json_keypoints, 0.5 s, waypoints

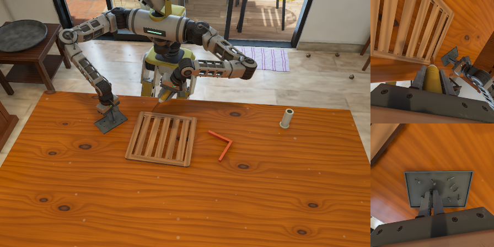R 438 -134 17, 0 0 -100, 96 -28 0, 7. L 387 149 210, 14 -48 -86, 31 -81 50, 31. Base. Camera 1267 555 1171, -61 -21 -77, -32 95 0
{"right": {"points": [438.1, -134.5, 136.7, 425.1, -130.3, 16.7, 450.7, -137.9, 16.6]}, "left": {"points": [370.1, 206.7, 313.8, 395.1, 127.9, 223.0, 379.1, 169.4, 197.2]}, "base": [0.0, 0.0, 0.000]}

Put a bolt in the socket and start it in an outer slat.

{"right": {"points": [437.7, -133.9, 134.9, 426.9, -130.3, 15.0, 448.3, -136.7, 14.9]}, "left": {"points": [370.0, 207.0, 314.4, 393.4, 132.2, 221.2, 380.6, 165.4, 200.4]}}
